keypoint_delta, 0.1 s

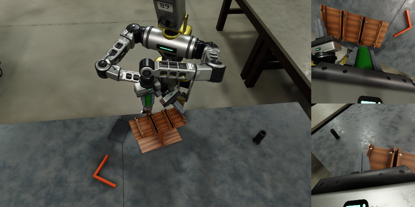R 165 901 667, 65 52 -55, -64 0 -77, 0. L -15 791 636, 2 100 -5, -93 0 -35, 33. Base. Camera 1880, 2 78 62, 100 -3 0

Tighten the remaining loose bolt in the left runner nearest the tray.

R500505499502503505495503498 L500503500531500511470500488 B500500500
